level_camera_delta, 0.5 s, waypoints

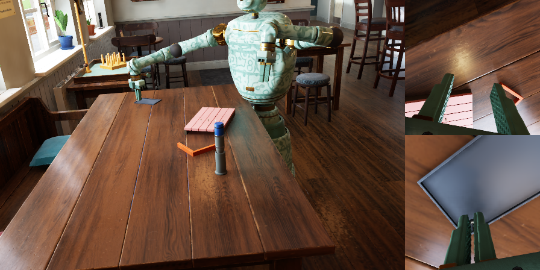R -443 655 2190, 0 100 1, 70 0 -71, 6. L 244 412 1553, -14 98 -16, -50 -21 -84, 47. Base. Camera 683, -2 39 92, 100 6 0

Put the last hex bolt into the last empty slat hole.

R502500498500566501494 L500500501 B500500500
